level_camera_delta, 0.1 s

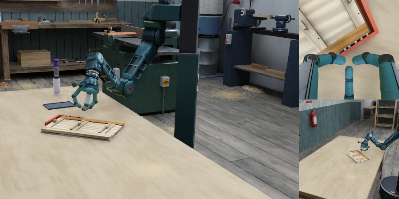R -300 538 1809, -29 96 -3, -24 -4 97, 18, tips 0 -17 136, 15 9 136, -15 9 137. Base. Camera 593, 1 26 97, 100 -3 0

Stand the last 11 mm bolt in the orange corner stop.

R493500508500504499499t500500500i500500500m500500499
